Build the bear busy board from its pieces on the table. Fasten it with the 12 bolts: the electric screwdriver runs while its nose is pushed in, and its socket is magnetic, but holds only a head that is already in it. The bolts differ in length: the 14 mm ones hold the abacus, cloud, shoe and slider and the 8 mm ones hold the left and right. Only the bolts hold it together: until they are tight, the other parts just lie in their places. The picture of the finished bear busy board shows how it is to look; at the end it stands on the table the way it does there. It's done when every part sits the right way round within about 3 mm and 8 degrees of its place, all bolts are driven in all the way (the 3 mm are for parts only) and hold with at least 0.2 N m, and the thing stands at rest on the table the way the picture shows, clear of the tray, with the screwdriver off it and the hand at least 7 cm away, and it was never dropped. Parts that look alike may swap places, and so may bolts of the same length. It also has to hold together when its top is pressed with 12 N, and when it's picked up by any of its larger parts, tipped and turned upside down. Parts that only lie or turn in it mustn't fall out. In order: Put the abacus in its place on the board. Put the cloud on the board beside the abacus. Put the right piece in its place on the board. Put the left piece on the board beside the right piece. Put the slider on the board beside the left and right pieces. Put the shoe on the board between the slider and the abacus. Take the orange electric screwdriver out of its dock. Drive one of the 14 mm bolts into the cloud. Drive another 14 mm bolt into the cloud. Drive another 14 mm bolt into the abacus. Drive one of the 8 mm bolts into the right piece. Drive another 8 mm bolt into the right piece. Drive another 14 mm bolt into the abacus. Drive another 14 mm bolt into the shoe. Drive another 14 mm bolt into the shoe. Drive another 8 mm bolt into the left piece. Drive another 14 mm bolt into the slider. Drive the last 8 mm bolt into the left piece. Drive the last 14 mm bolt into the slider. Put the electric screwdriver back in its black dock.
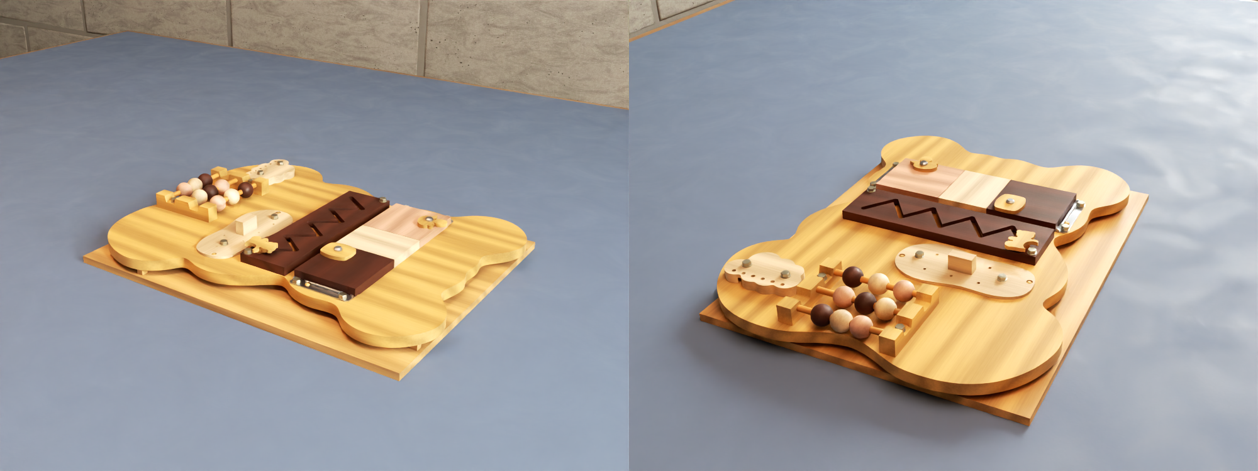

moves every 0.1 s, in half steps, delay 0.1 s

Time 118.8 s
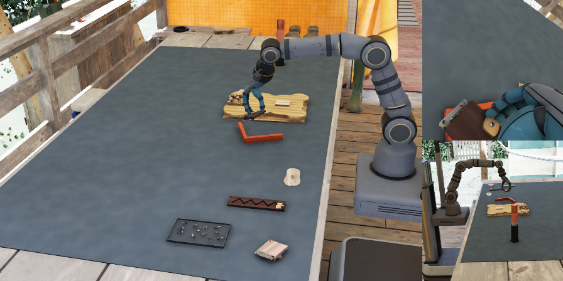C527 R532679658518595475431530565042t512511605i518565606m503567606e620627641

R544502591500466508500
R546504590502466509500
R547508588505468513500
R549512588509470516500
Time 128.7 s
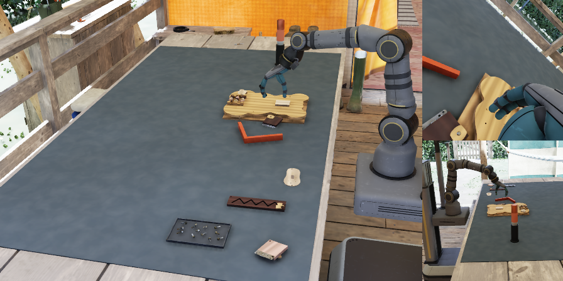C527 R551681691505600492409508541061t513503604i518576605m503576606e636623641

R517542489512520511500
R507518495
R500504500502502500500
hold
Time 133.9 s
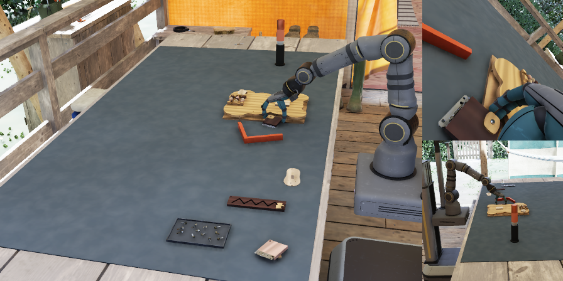C527 R550701688497600502416496554061t513503604i518576605m504575605e636623640

R500502502t500506500i500496500
Rt500505500i500495500m500495500
Rt500505500i500495500m499498500
Rt499500500m499501500
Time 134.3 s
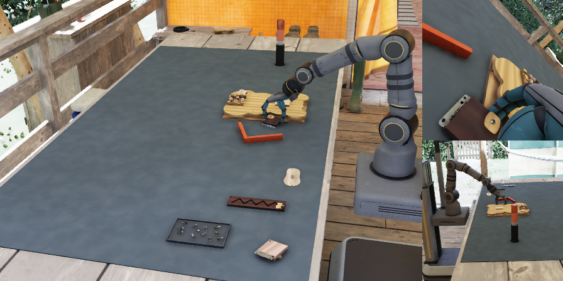C527 R550701688497600501416497554051t513508604i518571605m504571605e636623640

Rt500504500i500499500m500499500
Rt500509500i500496500m500498500
Rt501513499i500494500m500496500
hold
Ri500492500m500495500
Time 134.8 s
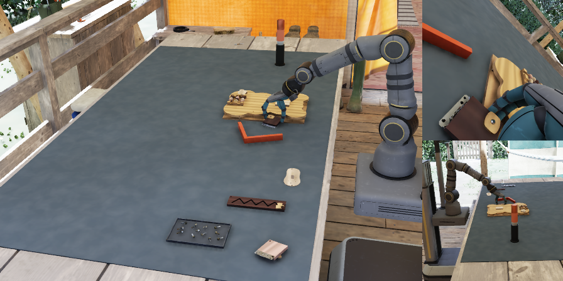C527 R550701688497600501416497554049t513509604i518571605m504571605e636623640

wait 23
Rt501511499
Ri499493499
hold
hold
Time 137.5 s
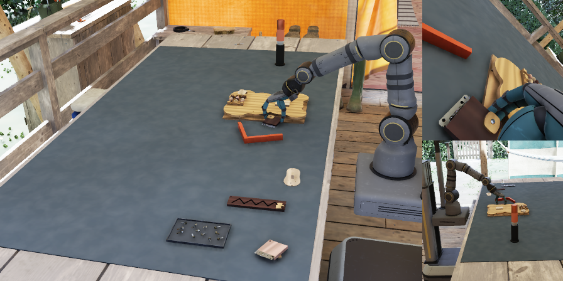C527 R550701688497600501416497554049t513509604i518570606m504571605e636623640

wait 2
Rt501509500i500494500m500496500
R500498502t500508500i500495500
R500496502t500507500i500496500m500497500
R500490502t500506500
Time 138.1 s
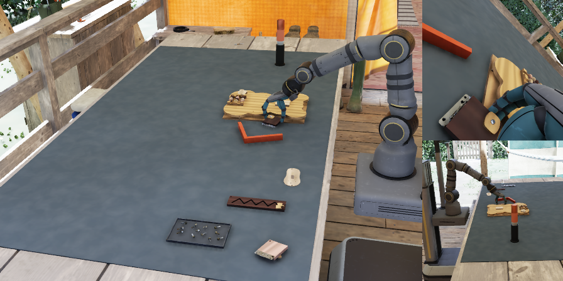C527 R550701688498600501416498554049t513509605i517571605m504571606e636623640

R500484500
R500476500i500497500
R500468502
R498462508498498500500t500506499m500498499
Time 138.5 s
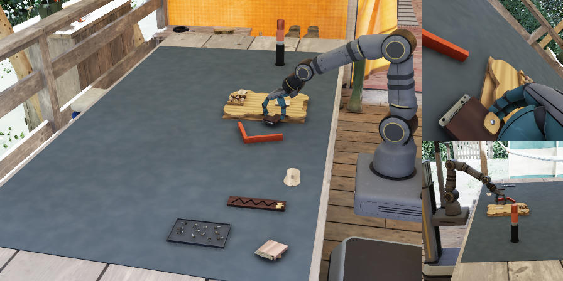C527 R550698688498600501416498554050t513508605i517571605m504571606e637623640

R496460518498494500500
R494460529498490498500
R497466544497486497500t500505500
R500474555497480497500
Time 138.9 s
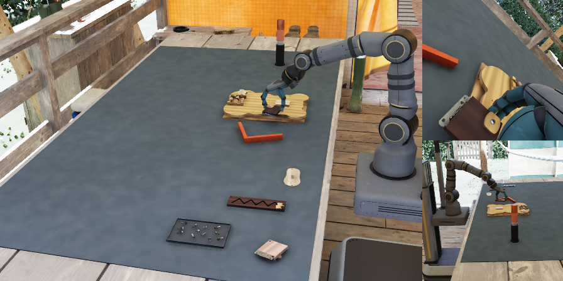C527 R550691692498600500414499550050t513508604i517571605m504571605e638623640

R510482559497474497500
R520492558498470500500
R530500549498472502500t499505500
R536510541495476503500
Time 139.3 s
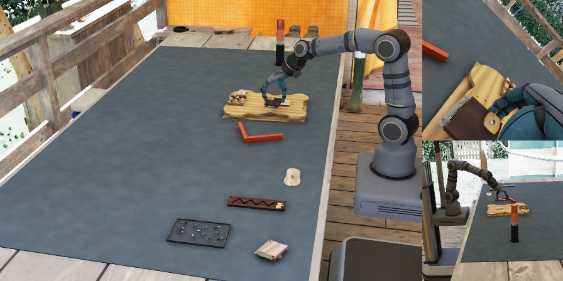C527 R552688702500600497407501536050t513508604i517571605m504571605e634624644

R535518530495480503500
R528524520
R520528512498492502500i500498500
R511526504t501505500
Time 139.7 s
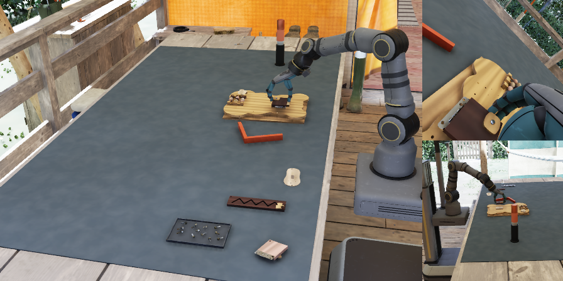C527 R558691707498600495403500525050t512508604i517571605m504571605e633624647

R504520501
R500512500
R500508500
hold
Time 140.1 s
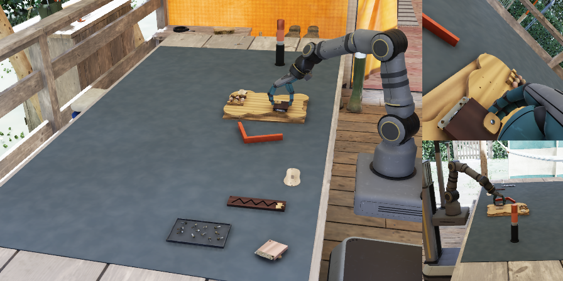C527 R559694707498600494403500524050t513508605i517571605m504571605e633625648

hold
hold
hold
hold
hold
Rt500505500
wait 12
Rt499505500
hold
hold
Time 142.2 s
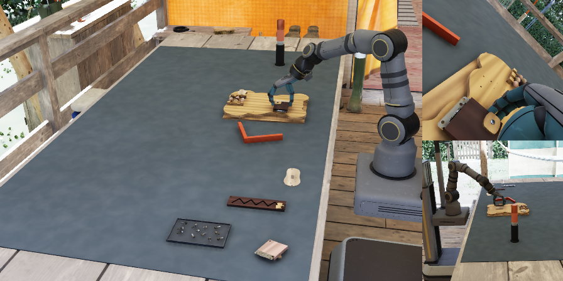C527 R559695707498600494403500524050t513508605i517571605m504571605e632625649

Rt500505500
hold
R498500500498500500500
R498502502489498502500
R499506504483494504500t501505500m499498500
R499512504483494504500
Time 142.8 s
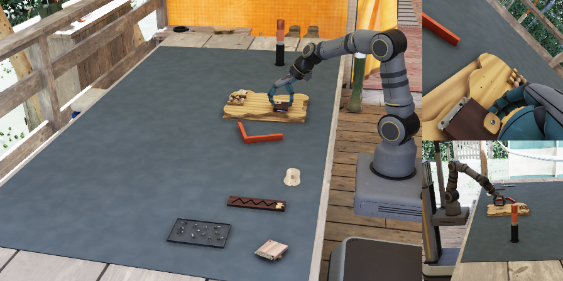C527 R559695707498600492403500524050t512508605i517571605m504571605e632625649

R500514502
R500512500496500501500m500498500
R500508502
R500506502
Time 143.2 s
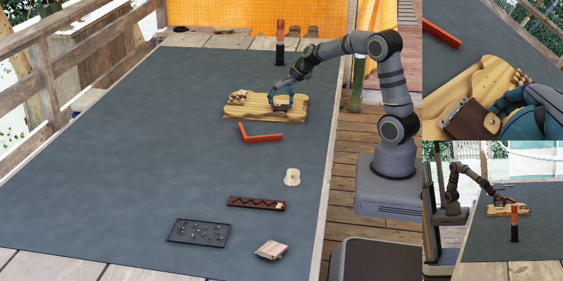C527 R559697707496599485402500521050t513508605i517571605m503571605e630626652

R500506502
R502506502
R501506504t500505500
hold
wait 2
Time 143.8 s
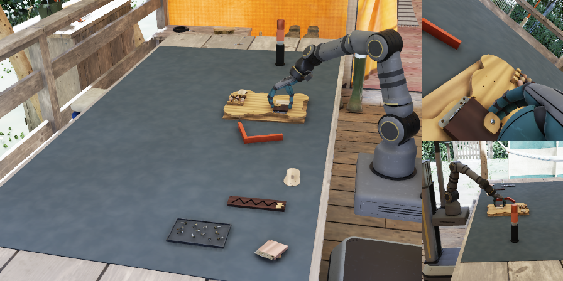C527 R559697707496599485402499521050t513508605i517571605m504571605e630626652

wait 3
Rt499505499
hold
Rt499505500i501497500
hold
hold
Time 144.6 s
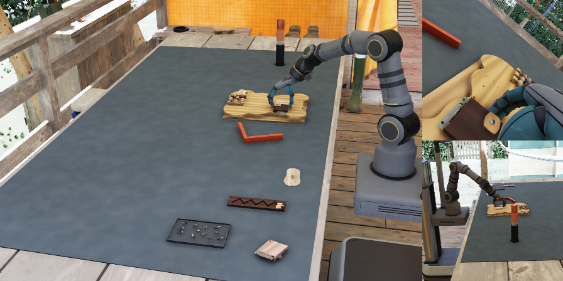C527 R559697708496599485402499521050t512508604i518571605m504571605e630626653

Ri500498500
hold
hold
Rt501506500
hold
hold
R502506502
R503506503500498498500
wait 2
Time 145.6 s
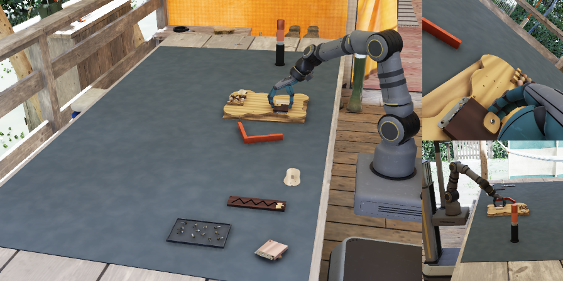C527 R559697708496599485402499521050t513508605i518571605m504571605e630626653

Rt500505500
Ri499497500
hold
hold
Ri500497500
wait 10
R502506502
R503506503498502498500
hold
hold
hold
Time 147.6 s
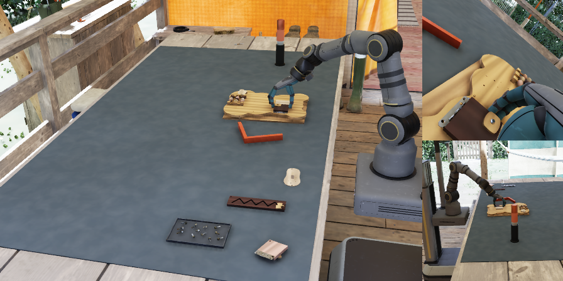C527 R559697708496599485402499521050t513509605i517571605m504572605e630626653

R500508502
hold
hold
hold
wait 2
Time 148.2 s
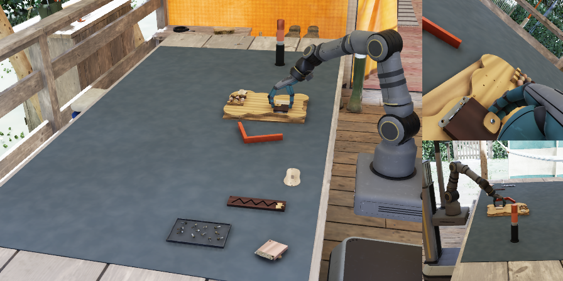C527 R559697708496599485402499521051t513508605i517571605m504571604e630626653

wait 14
Rt500503500i500498500m500499501
R502506502t500501500i500499500m500499500
Rt500499500i500501500m500501500
Rt500498500i500502500m500502500
Ri500502500
hold
R500504500500502500500t499496500i500502500m499504501
hold
R500500500t499495500i500502500m499505501
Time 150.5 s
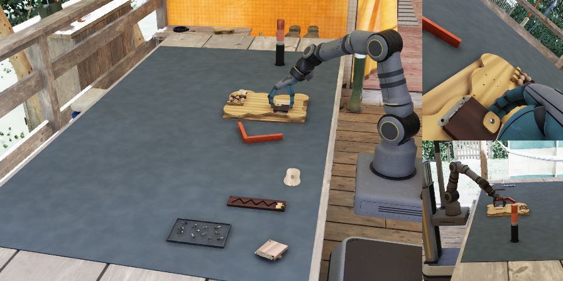C527 R559697708496599485402499521055t513506605i518574605m504573604e630626653

R500494502t500494500i500504500m499506501
R500484502m499507501
R505468505504500499500t500498500
R510456510513500499500m500500499
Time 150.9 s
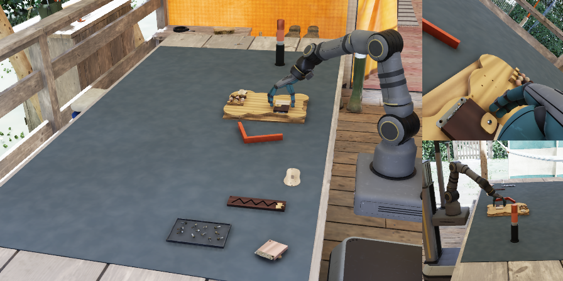C527 R560696708496599485402499522066t513500605i518578605m503580606e631626652

R519448518521502498500m500498500
R522452521525502497500
R517468516
hold
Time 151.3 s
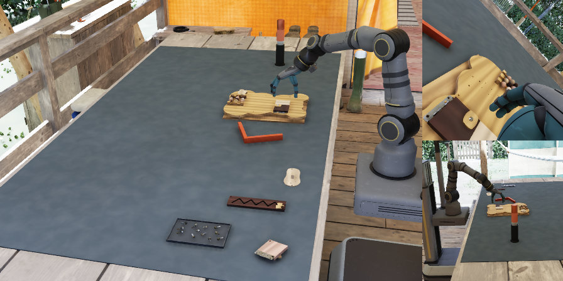C527 R563687711497600497403498522066t513500605i518578605m503579605e634624648

R501496504502500500500
hold
R500500500
hold
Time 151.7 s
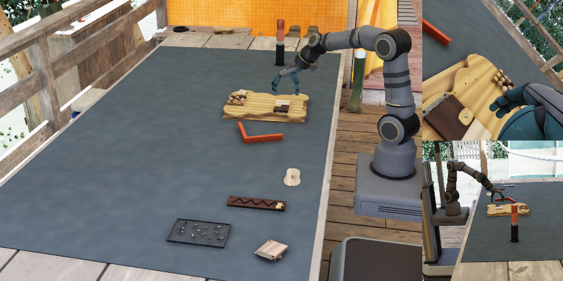C527 R564686712497600499403497522066t513500605i518578605m503578606e635624647

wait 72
B500502500
B500510500
B500524501
B499539501
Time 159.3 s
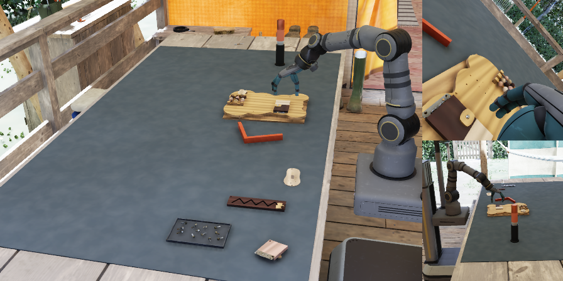C527 R563686711497600499403497522066t513500605i518578605m503578606e635624645

B499550501
B499556501
B499557502
B500554502
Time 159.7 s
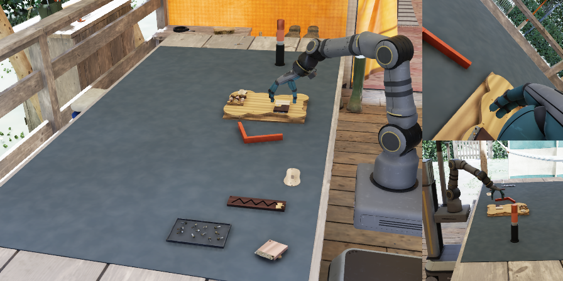C527 R558686691497600499402497522066t513500605i518578605m503578606e630624626

B500546501
B500535500
B499520500
hold
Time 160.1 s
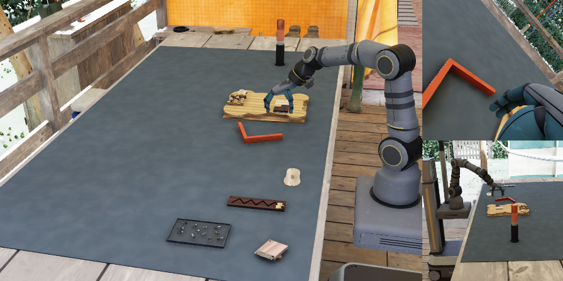C527 R552686671497600500402497522066t513500605i518578605m503578606e624624607

hold
hold
hold
hold
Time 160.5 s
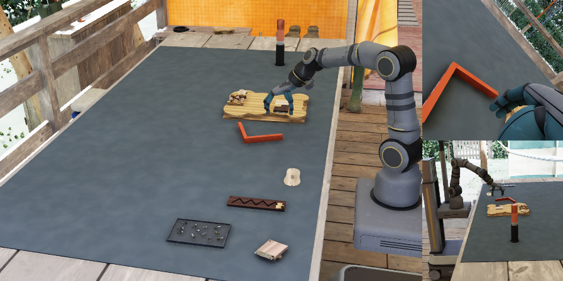C527 R552686669497600499402497522066t513500605i518578605m503578606e624624605

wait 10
Rt500499500i500501500m500496499
Rt500496500i498505500m500483494
Rt500492499i496508499m501465478
Rt500491498i496508498m502465464
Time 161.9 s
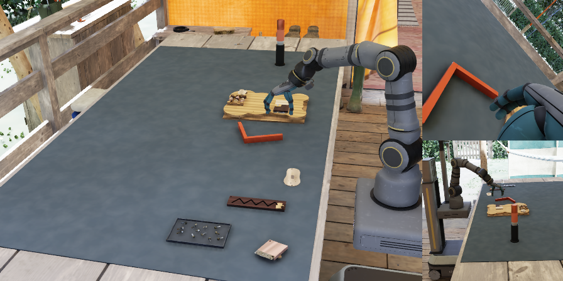C527 R552686669497600499402497522065t513499605i517580606m503572604e624624605

Ri497505499m501478468
Rt500496499i498503499m501492480
hold
Rm500500496
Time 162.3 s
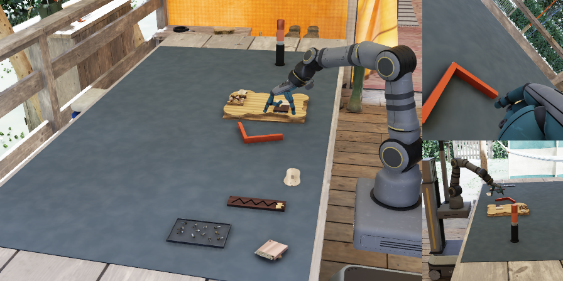C527 R552686669497600499402497522060t513490603i513589604m505537567e624624605

hold
hold
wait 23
R493498486497498497500t500509501i500492500
R478496452488494487500t500510499i500490498
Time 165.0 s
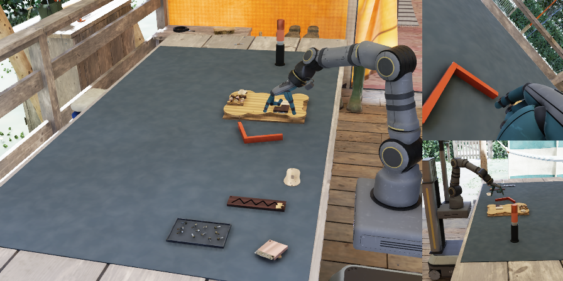C527 R552686669497600499402497522061t513489603i513588604m505537563e624624605

R465494417480490477500t500508498i500491496
R457494397477488473500t500506494i500494494
R454494392480490471500t500505494
R454494390482492470500t500504497i500499500
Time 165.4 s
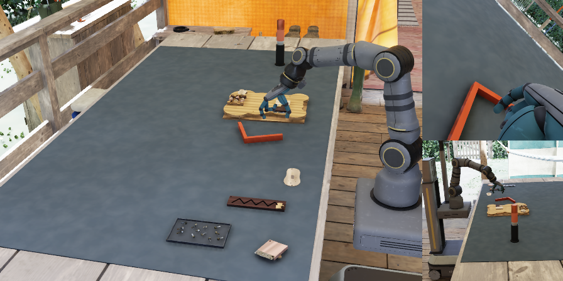C527 R546685654510599488402512515042t513501600i513575599m505537563e623624604

R456498390486494468500t500507500i501494499m500500498
R460500389488496469500t500501499i500499499m500500499
R460502389492498472500t500499498i500501498
R463502388496502472500m500500501
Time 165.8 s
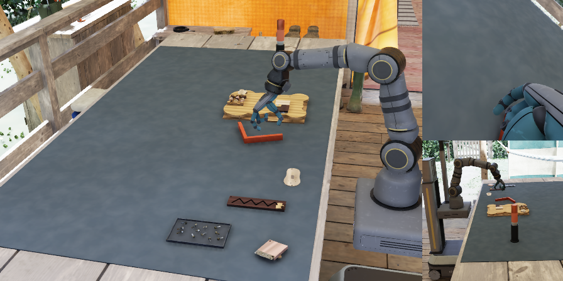C527 R539685634530593481406532510036t513506598i513572598m505537562e618625604

R463502386501504476500
R467502385505508477500
R471502385509510479500
R475504386510512482500
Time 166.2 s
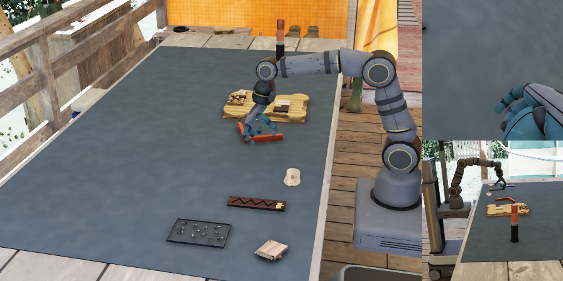C527 R533685613544588480413547513039t513504596i513575597m505537562e612626602

R478504385513514486500
R480506383516516491500
R482506382518518494500
R486506383519518498500
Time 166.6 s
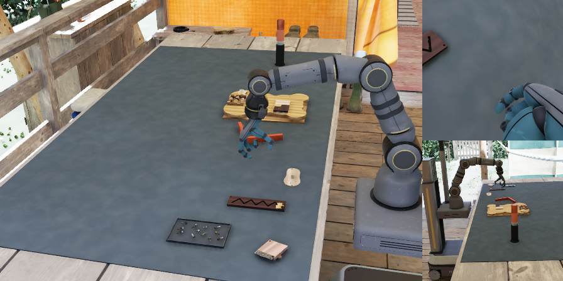C527 R529686592550585484419552526039t513504596i513575597m505537562e607628597

R490506383520518500500
R495506382522520505500
R499506381521520509500
R503504380520520512500
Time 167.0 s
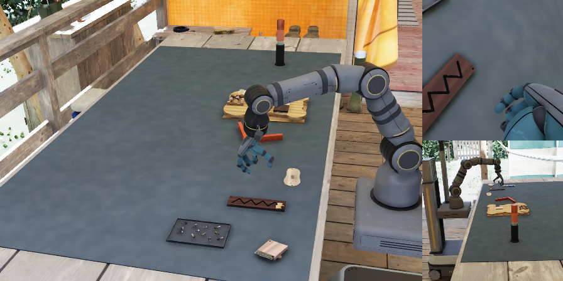C527 R528687571548587490423547542039t513504596i513575597m505537563e602630590

R505504380519518516500
R509504383518518520500
R511506384517518524500
R515508383515516528500
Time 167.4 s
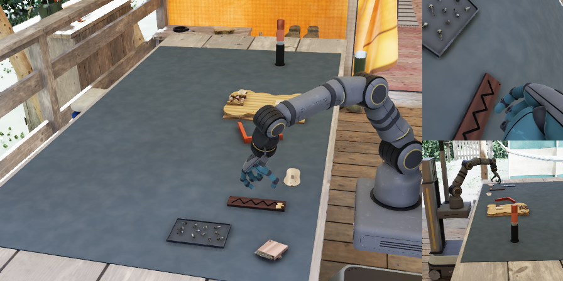C527 R528688549538593496424533556039t513504596i513575597m505537563e599633580

R517512383510514531500
R521514384507512534500
R521516384504512538500
R523516384500510539500
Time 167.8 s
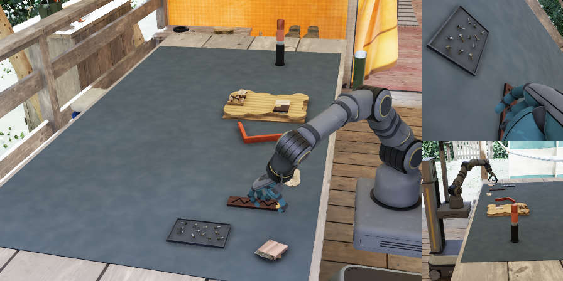C527 R531691527519598501425514565039t513504596i513575597m505537563e599638569

R519514400499508535500
R513508439497504522500
hold
hold
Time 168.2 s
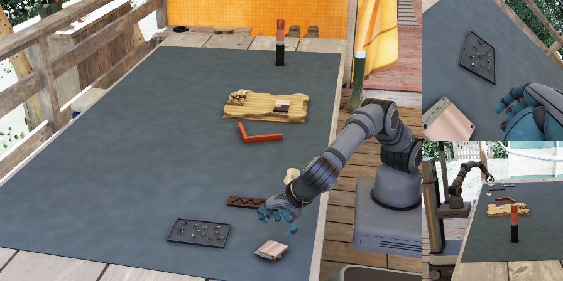C527 R533693511500600500427500568039t513504596i513575597m505537563e601643559

hold
hold
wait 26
R497506495
R489524483
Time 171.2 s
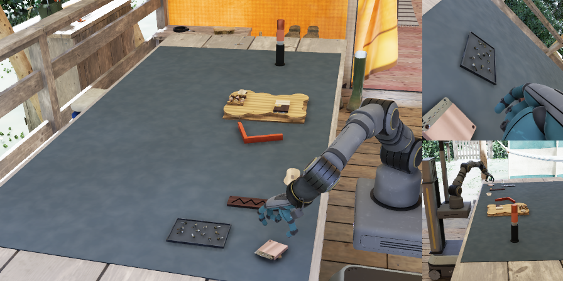C527 R533693511500600500427500568039t513504596i513575597m505537563e601642559

R485538474500498500500
R484544472
R488538481
R494532491
